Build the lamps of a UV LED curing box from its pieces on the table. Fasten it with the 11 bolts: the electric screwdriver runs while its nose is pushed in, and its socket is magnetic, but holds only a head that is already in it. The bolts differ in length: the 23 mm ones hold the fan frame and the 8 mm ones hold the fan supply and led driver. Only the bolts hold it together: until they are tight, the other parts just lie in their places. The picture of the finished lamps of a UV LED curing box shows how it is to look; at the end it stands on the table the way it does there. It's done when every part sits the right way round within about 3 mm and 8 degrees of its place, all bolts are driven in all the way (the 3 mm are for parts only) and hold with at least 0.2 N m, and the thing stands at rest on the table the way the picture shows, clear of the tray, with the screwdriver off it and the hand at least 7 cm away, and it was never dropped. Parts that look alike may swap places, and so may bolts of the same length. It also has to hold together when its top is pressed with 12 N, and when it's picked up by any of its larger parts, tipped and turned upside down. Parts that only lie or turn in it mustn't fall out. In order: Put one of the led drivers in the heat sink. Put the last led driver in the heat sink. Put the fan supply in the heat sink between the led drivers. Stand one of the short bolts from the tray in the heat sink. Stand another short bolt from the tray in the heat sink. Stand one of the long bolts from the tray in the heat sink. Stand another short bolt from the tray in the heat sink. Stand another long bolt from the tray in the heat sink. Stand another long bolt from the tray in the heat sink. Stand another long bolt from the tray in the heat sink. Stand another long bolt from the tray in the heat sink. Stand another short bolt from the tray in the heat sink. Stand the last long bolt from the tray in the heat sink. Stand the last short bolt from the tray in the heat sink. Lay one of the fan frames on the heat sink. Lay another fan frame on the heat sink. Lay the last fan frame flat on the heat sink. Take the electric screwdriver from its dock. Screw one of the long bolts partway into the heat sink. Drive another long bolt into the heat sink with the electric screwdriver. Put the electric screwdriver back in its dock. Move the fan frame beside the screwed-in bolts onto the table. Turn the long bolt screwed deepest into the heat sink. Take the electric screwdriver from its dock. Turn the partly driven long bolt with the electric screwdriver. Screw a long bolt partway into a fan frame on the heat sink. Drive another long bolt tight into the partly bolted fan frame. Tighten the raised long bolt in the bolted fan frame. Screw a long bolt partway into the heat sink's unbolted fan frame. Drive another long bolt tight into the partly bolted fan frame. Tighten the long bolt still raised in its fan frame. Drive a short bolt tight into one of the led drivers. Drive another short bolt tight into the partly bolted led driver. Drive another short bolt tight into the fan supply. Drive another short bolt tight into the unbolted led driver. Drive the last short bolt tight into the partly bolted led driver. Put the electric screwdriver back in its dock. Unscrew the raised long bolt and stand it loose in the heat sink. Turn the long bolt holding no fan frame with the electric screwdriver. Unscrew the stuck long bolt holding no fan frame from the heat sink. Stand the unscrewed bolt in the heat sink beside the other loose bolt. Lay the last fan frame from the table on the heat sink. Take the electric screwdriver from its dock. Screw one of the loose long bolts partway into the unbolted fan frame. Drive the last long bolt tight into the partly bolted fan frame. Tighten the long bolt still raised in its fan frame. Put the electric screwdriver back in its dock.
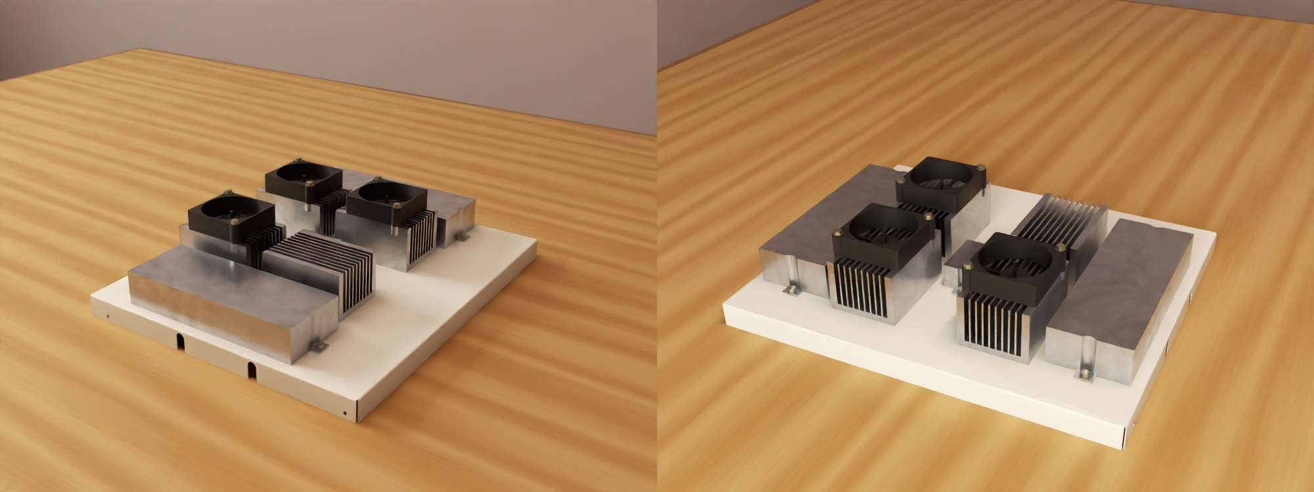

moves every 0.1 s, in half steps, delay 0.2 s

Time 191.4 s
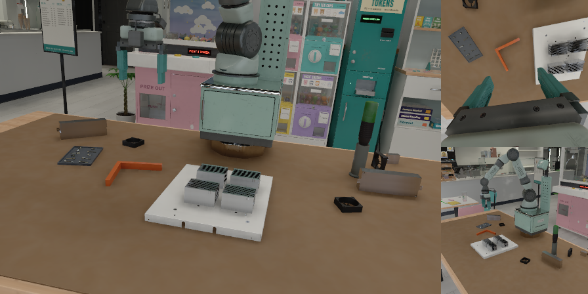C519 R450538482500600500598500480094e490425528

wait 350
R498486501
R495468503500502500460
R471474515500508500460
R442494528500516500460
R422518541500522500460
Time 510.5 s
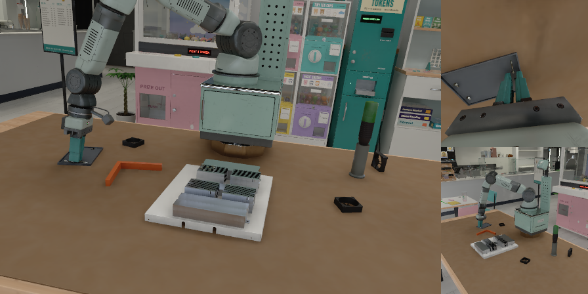C519 R397602497488599488501488401011e444473508

hold
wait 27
R500494500
R500482500
R500480500
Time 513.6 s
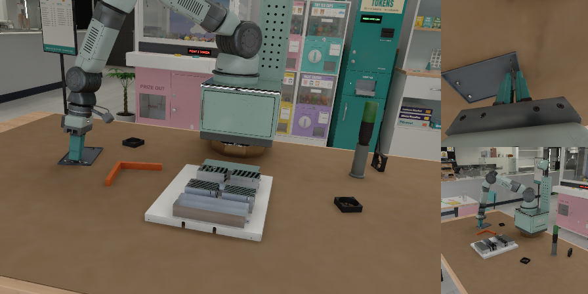C519 R397601497488599488501488401011e444472508

R500492500498504501500
R503504501500506500500
R501508502
R500508500
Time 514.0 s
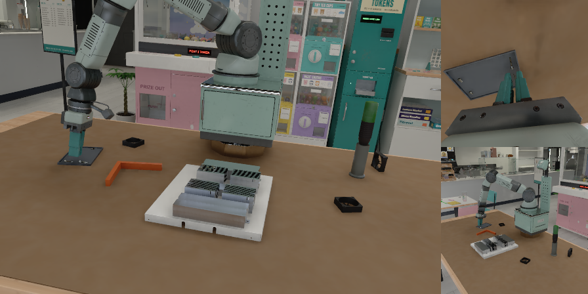C519 R397599497487598487499487401011e445470508

R498506501
R500506500
R500506500
R500506500
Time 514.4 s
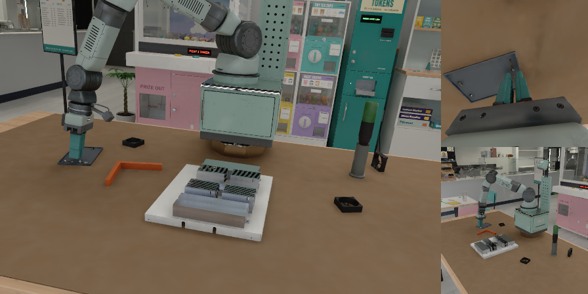C519 R397600497488599488498488401011e445472508

hold
hold
hold
hold
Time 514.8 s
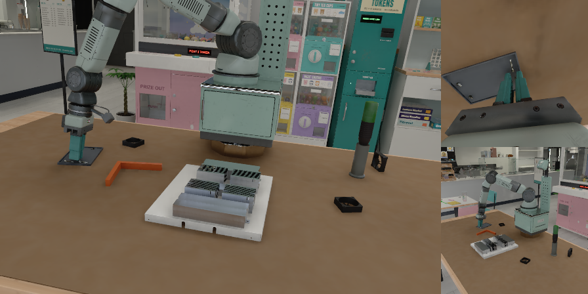C519 R397601497488599488498488401011e445472508

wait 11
R500504500
R500508500
R501512502
R501510502
R500510500497500499500
R500510500
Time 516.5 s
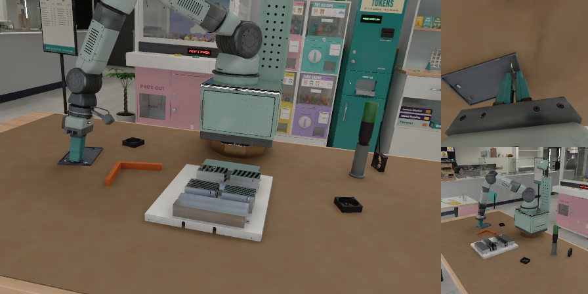C519 R397603497488599488498488401011e444474508

R500510500500500500500
R500510500501500502495
hold
R500510500500500500500
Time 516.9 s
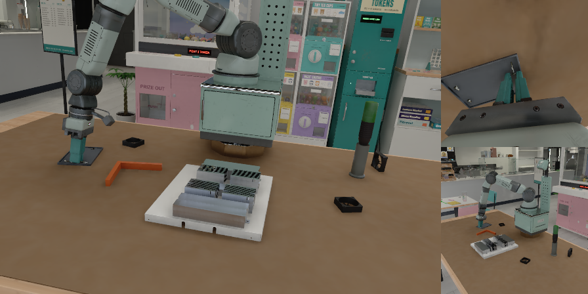C519 R398603497488598487498487401011e443474509

hold
hold
R500510500500500500497
hold
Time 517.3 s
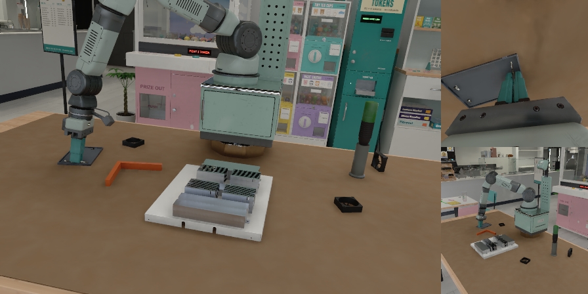C519 R397603497488598487498487401006e443474509

hold
R500510500501500502500
hold
hold
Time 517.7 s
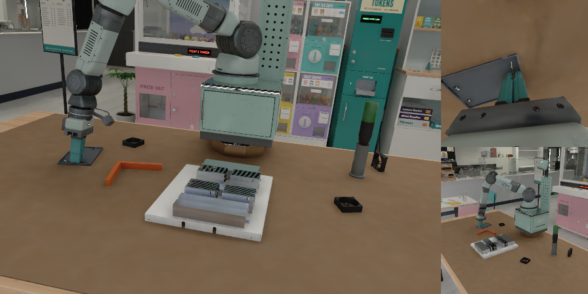C519 R397603497488598487498487401006e443474509

R500510500500500500505
hold
hold
hold
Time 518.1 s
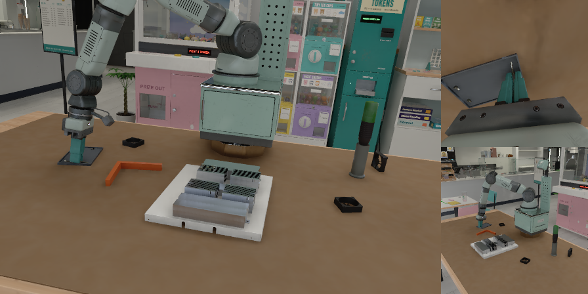C519 R397603497488599488498487401008e443474509

R501508502
R501502502
R501496502
R500490500
R500486500
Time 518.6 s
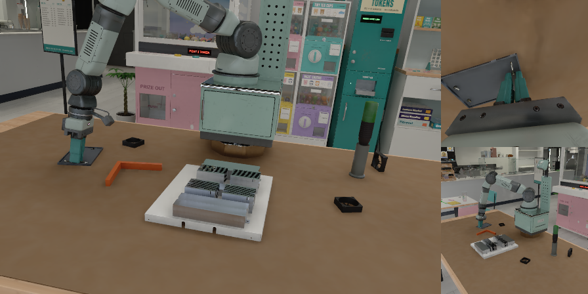C519 R397603497488598487498487401011e443474509

hold
hold
R500500500
hold
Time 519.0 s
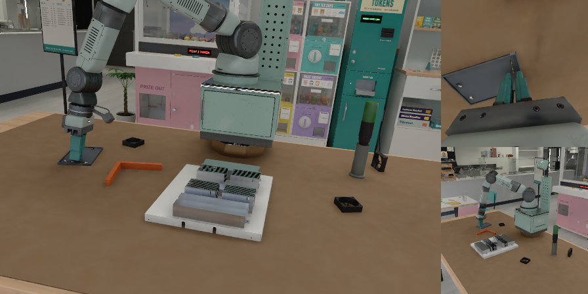C519 R397601497488598488498487401011e444472509

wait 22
R500490500
R500478500
hold
R500498500
R501508502501502502500
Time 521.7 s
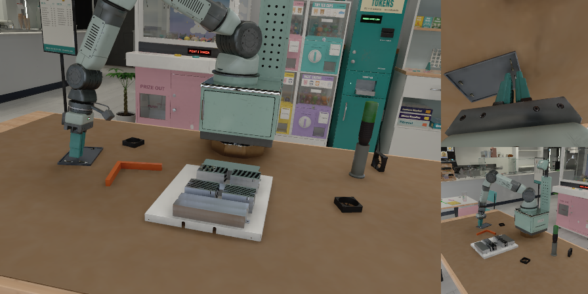C519 R397598497488598487498487401011e445470509

R500510500
R500508500
R500506500
R500504500
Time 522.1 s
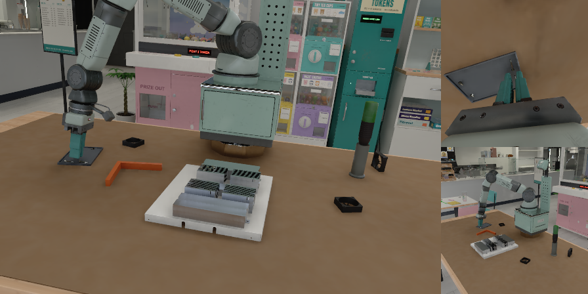C519 R398600497487598488498488401011e445471509

R500506500
hold
hold
hold
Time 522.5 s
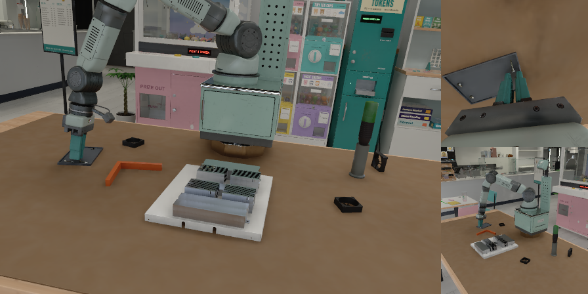C519 R398601497487598488498488401011e444472509

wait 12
R500504500
R499508498
R497512499499500498500
R497512499
R498512501
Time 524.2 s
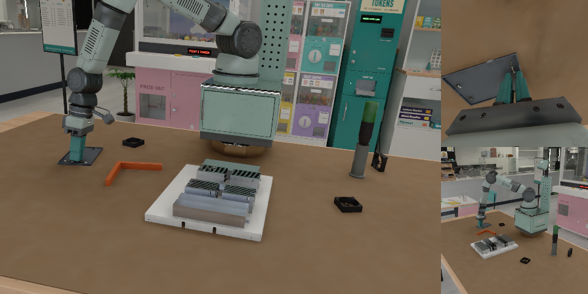C519 R397603497488598488498487401011e444473509

R499510498
R499510498
R499510498501500502495
hold
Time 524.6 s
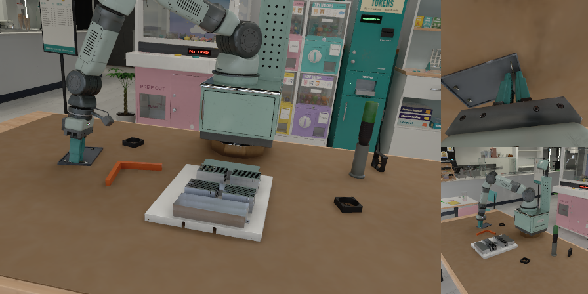C519 R397603497488599488498487401011e443474509

R500510500500500500500
hold
hold
R500510500501500502497
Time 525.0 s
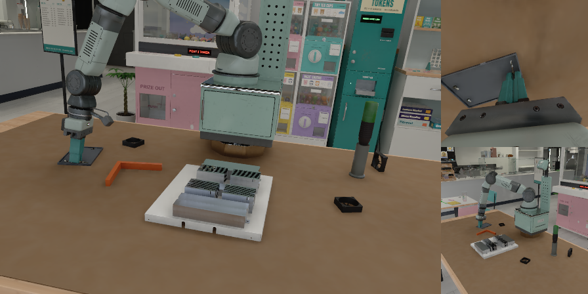C519 R397603497488599488498487401005e443474509

hold
hold
R500510500500500500506
hold
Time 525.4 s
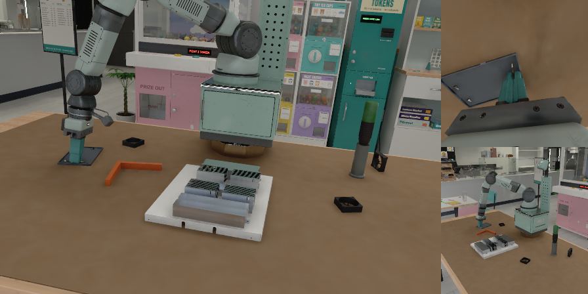C519 R397603497488599488498488401005e443474508

hold
hold
R500510500501500502514
R500510500501500502506
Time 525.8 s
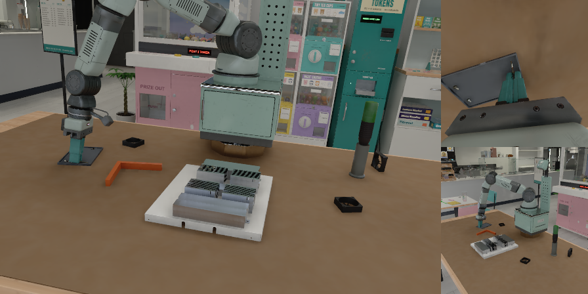C519 R397604497488599488498488401005e443474508

R502510499498500501500
R502504496
R502498496
R502492496
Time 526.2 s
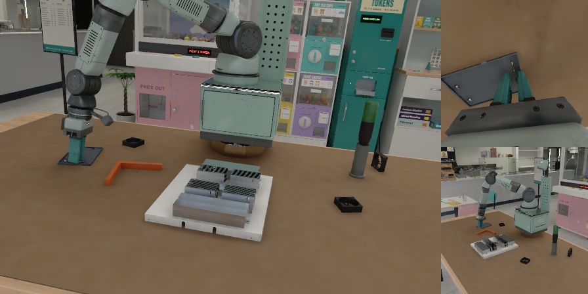C519 R397603497488599488498488401011e443474509

R501488497
R500490500
hold
hold
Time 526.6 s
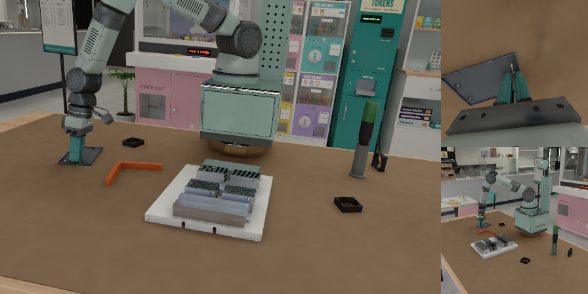C519 R397602497488598488498487401011e444472509

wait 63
R498504501
R498506501500502500500
R501508502498504501500
R501508502
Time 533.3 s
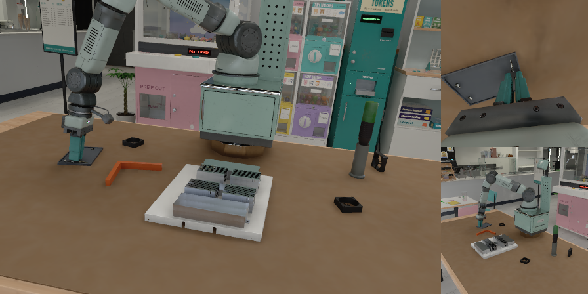C519 R397602497488598488497487401011e444473509

R500510500497502499500
R501510497
R500500500500500500500
hold
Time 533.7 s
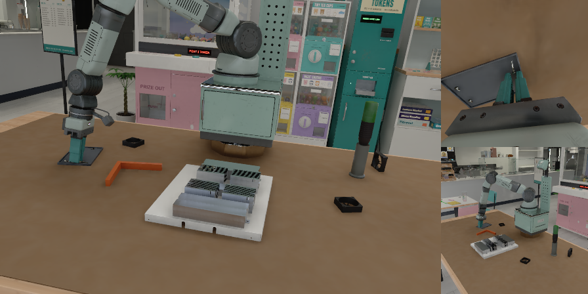C519 R397603497487598486496486401011e442473511

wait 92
R501500497
R501498497500502500500
R502496499
R504496499
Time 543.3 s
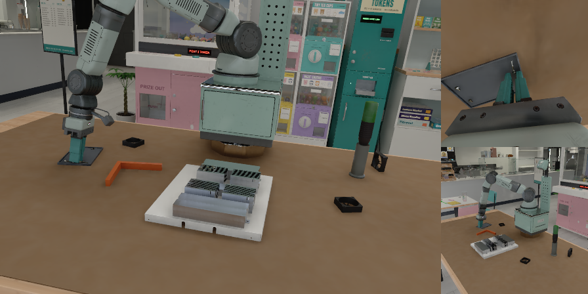C519 R397603497487598487496486401011e443473510

R506498501497500499500
R504500499
hold
hold
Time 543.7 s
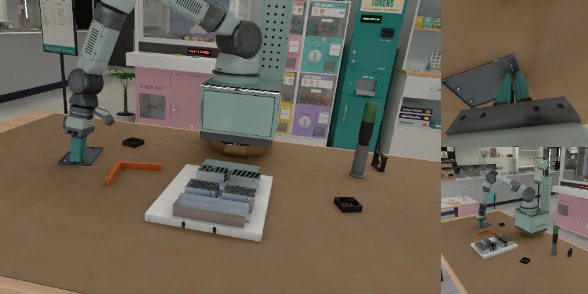C519 R398603497487598486495485401011e442472511

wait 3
R500504500
R500506500
R500506500
R500500500
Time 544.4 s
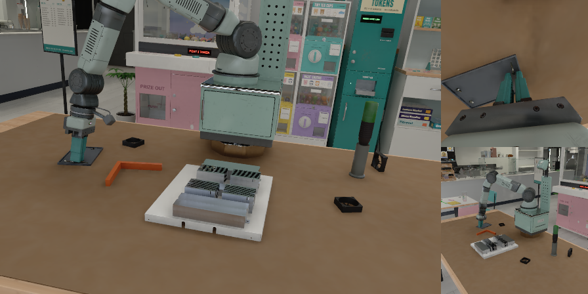C519 R398603497487598486495485401011e442473511

hold
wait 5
R500500500501500502495
hold
hold
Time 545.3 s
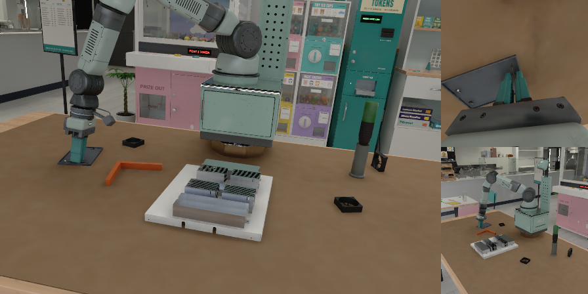C519 R398603497487598486495485401011e442473511

hold
hold
R500500500500500500497
hold
hold
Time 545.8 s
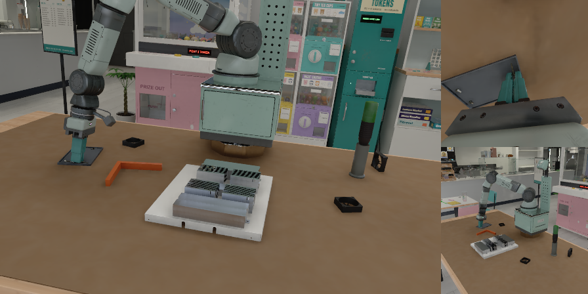C519 R398603497487598486495486401006e442473511

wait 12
R500492500
R498474501
R510458490500490500500
R531454467500470500500
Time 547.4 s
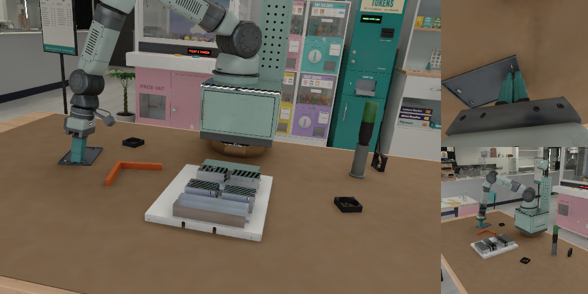C519 R398602497487598486495486401006e443471511

R555456443502448499500
R572462432502434499500
R585468430500426500500
R592474432499424498500
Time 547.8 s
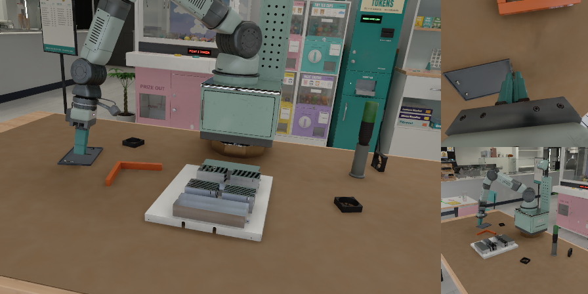C519 R406593489491598484521486403006e450463509

R596476435499422498500
R596478442500422500500
R593480448500422500500
R595482455500422500500
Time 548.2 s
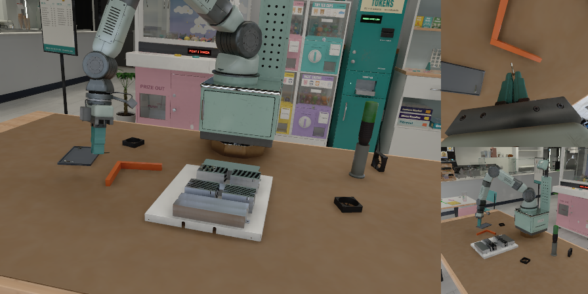C519 R425587476501598481568486428006e457456507

R597482461500422500500
R600482466497422502500
R599482471492422503500
R598484477487422502500
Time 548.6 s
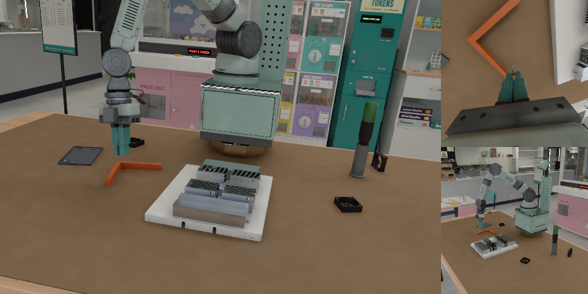C519 R445584467510598484596487476006e464452504

R596486481483424500500
R599488481479424497500
R601488484475426495500
R601488489472426490500
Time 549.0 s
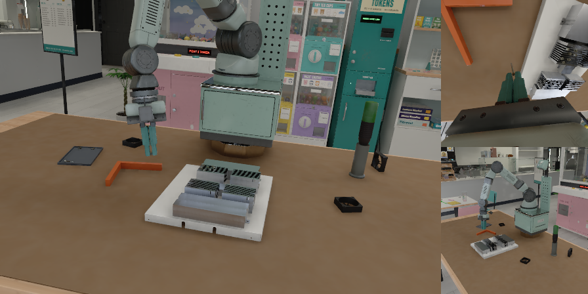C519 R465580462518597482594488532006e464450507

R598488494473428485500e450526529
R597488499472428480500
R592492507473432475500
R588498512475434471500
